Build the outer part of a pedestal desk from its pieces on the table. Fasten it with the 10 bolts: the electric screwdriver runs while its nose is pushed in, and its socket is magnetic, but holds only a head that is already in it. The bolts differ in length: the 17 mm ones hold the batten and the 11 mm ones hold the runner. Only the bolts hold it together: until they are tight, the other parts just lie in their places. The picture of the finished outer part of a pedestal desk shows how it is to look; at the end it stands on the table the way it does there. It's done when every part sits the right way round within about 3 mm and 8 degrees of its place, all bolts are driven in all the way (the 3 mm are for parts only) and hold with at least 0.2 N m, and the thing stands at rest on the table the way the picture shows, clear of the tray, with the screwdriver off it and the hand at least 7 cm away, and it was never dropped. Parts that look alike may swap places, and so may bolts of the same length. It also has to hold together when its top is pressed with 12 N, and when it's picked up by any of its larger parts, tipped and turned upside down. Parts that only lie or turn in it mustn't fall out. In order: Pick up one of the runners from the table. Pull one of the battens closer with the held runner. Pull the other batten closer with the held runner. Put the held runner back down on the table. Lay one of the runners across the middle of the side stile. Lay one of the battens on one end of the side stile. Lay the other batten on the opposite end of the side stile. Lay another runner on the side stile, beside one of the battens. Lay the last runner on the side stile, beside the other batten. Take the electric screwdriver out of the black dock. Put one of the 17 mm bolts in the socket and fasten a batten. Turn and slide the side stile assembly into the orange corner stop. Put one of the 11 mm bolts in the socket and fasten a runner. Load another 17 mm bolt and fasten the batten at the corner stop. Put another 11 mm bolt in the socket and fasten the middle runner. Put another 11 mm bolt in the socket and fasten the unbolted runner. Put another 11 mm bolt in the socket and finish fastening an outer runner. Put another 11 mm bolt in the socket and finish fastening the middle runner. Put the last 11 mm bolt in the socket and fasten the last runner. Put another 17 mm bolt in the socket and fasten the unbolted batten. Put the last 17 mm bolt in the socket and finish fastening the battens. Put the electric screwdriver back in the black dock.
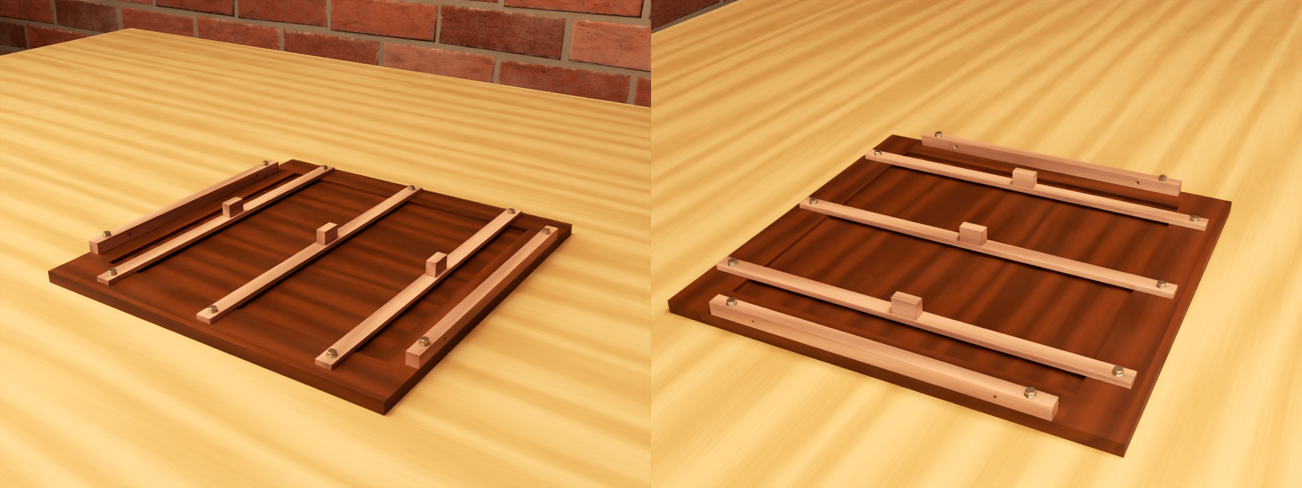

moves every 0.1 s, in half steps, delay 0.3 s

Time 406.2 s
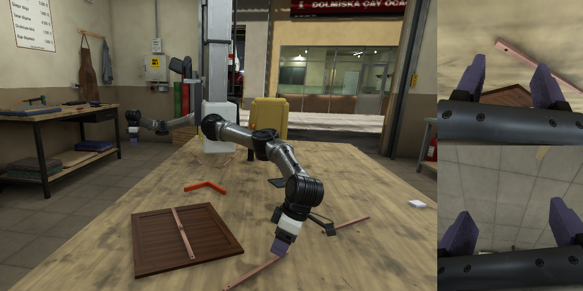C515 R368599642500600500518500402094e397586710 L545609400477597511459500409060e546555475

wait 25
L500500500500498500503
L499500499501492499500
L500502497501484496497
L498504496501472493500
L500504494501460490500
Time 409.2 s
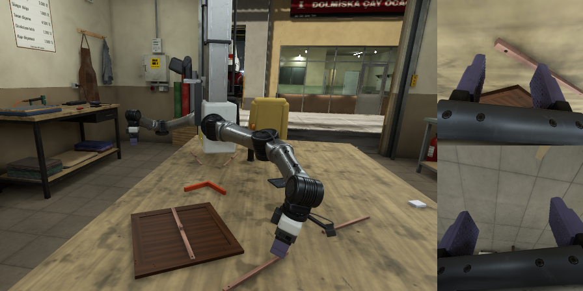C515 R368599642500600500518500402094e397586710 L545610400477597511460500409060e546555475

L497504492501454487497
L497504492501450487500
L495506493501448487497
L498506493501446487500
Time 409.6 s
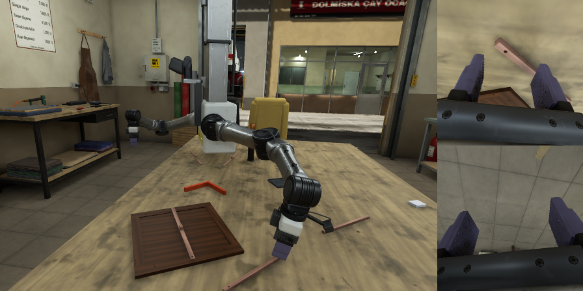C515 R368599642500600500518500402094e397586710 L544610399481598506481503402058e547553476

L500506494502448486497e493482496
L500504494503448487497
L497506495502448489497
L497506495501452490500
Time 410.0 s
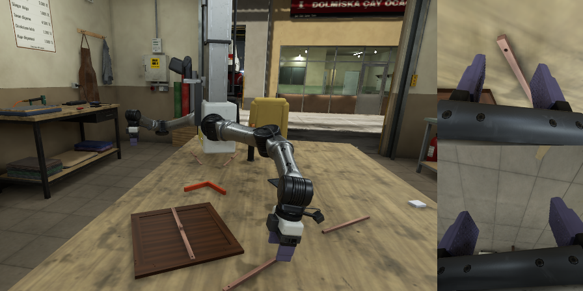C515 R368599642500600500518500402094e397586710 L544611397489599501519503402054e548550477

L497508495501460490497
L497508495502470491500
L497508497500484494497
L499506499500494497497
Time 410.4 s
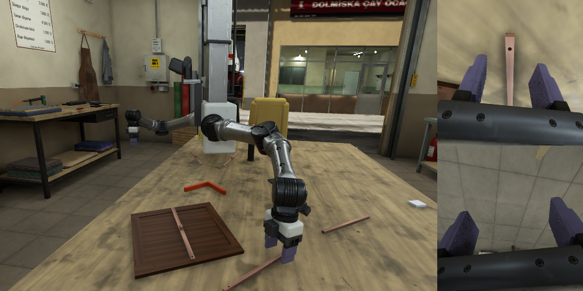C515 R368599642500600500518500402094e397586710 L543613396497600500552502415053e545548475

hold
hold
L500500500500500500497
L499500499500500500497
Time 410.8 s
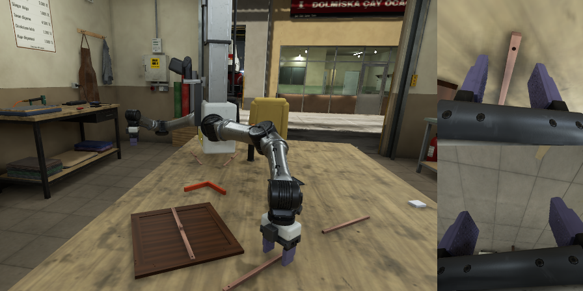C515 R368599642500600500518500402094e397586710 L543614396500600500561500421051e544549474

hold
L500500500
hold
L500500500500500500497
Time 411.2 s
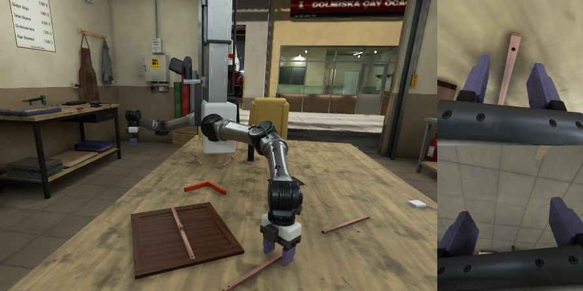C515 R368599642500600500518500402094e397586710 L543614396500600500561500421051e544549474

hold
hold
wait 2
L500500500500500500497
hold
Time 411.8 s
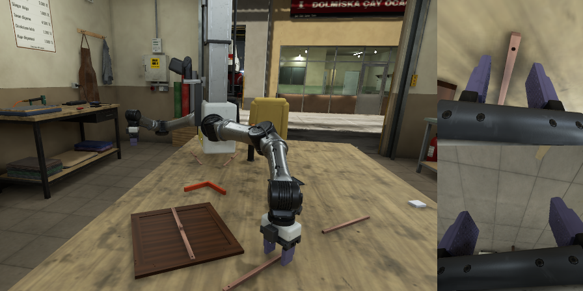C515 R368599642500600500518500402094e397586710 L543614396500600500561500421045e544549474

L500502500500500500497
L501504501
L501506501500500500497
L499508501
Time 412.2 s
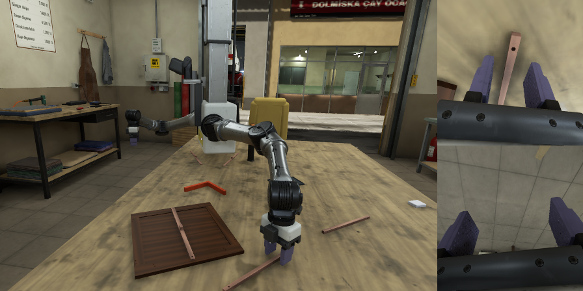C515 R368599642500600500518500402094e397586710 L543614396500600500561500421039e544549474

L497508500500500500497
L499506499
L501506499500500500497
hold
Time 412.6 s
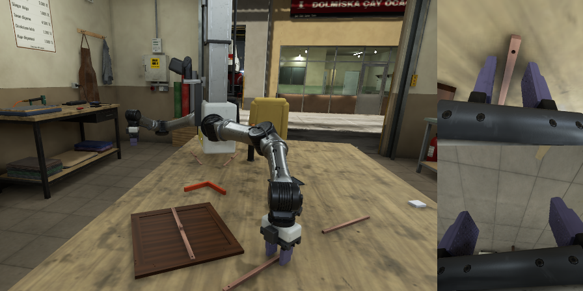C515 R368599642500600500518500402094e397586710 L543615396500600500561500421033e544549474

L500506500500500500496
L500506500
L500506500
L500500500
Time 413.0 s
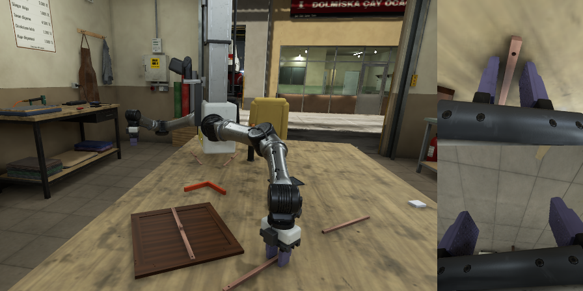C515 R368599642500600500518500402094e397586710 L543616396500600500561500421026e543550474

hold
hold
hold
hold
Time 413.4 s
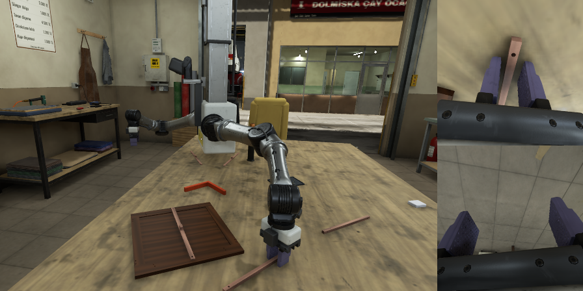C515 R368599642500600500518500402094e397586710 L543617396500600500561500421026e543550474

hold
hold
hold
L499502501500500500497
L499504501
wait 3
L500504500500500500497
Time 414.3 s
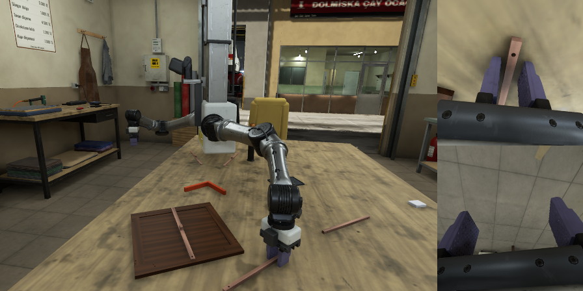C515 R368599641500600500518500402094e397586710 L543617396500600500561500421026e544550474

hold
L499504501500500500497
hold
L499504501500500500497
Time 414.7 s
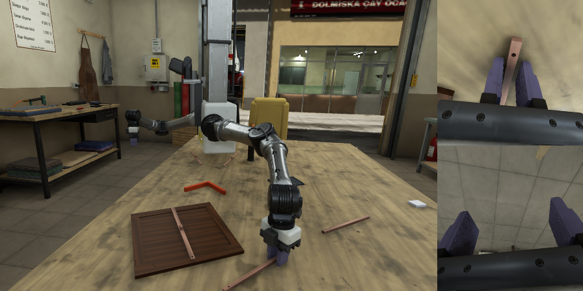C515 R368599641500600500518500402094e397586710 L543617396500600500561500421020e544550474

hold
L500504500501500499497
hold
L500504500500500500497
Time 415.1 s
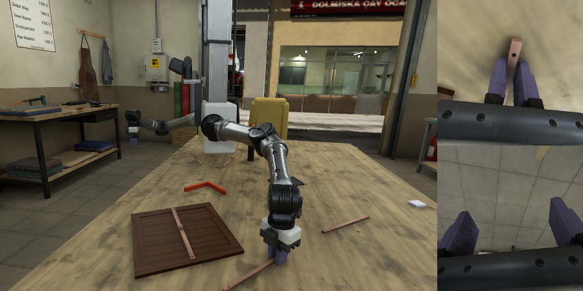C515 R368599641500600500518500402094e397586710 L543617396500600500561500421014e544550474

hold
hold
hold
hold
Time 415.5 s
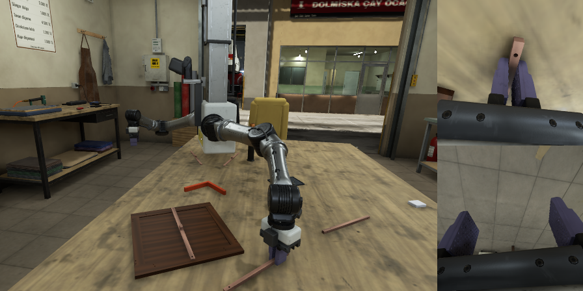C515 R368599641500600500518500402094e397586710 L543617396500600500561500421009e544550474

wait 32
L499500501
L499490501500498500500
L498480506500494500500
L491472513500490500500
L483468525500484500500
L474466541500476500500
L462472558500470500500
